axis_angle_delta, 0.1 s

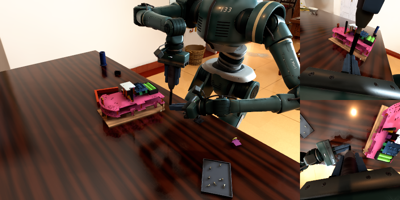R 437 78 222, 1 0 -100, 34 -94 0, 31. L 436 91 101, 32 -89 -32, -94 -34 0, 2. Base. Camera 1031 685 634, -53 -67 -51, -78 62 0

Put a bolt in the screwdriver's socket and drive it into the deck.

right position: 0.0 0.0 0.1; rotation: 0.96 0.29 0.02 0.3; gripper: 0.0
left position: 0.0 0.0 0.1; rotation: -0.93 -0.37 -0.09 0.3; gripper: 0.0
base: 0.0 0.0 0.0
